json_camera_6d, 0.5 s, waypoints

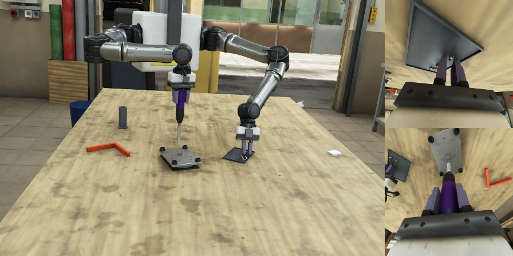R -45 -110 1563, -6 95 31, -94 6 -35, 32. L 230 100 1728, -6 100 -6, 100 6 0, 13. Base. Camera 633, 6 -95 -31
{"right": {"position": [-0.045, -0.110, 1.563], "rotation": [0.349, 0.310, -0.884, -0.935, 0.060, -0.349], "gripper": 0.032}, "left": {"position": [0.230, 0.100, 1.728], "rotation": [-0.008, 0.062, 0.998, 0.998, 0.061, 0.005], "gripper": 0.013}, "base": [0.000, 0.000, 0.000]}

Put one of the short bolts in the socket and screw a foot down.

{"right": {"position": [-0.045, -0.111, 1.562], "rotation": [0.349, 0.306, -0.886, -0.935, 0.058, -0.349], "gripper": 0.000}, "left": {"position": [0.230, 0.102, 1.729], "rotation": [-0.008, 0.071, 0.997, 0.998, 0.061, 0.004], "gripper": 0.003}, "base": [0.000, 0.000, 0.000]}
